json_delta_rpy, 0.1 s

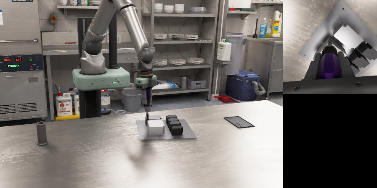R 481 189 152, 6 4 -100, -53 85 0, 31. Base. Camera 1755 -285 595, -90 31 -29, 32 95 2

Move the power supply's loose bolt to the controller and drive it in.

{"arm": {"position": {"x": 0.0, "y": 0.9, "z": -1.7}, "grip": 0.19}}
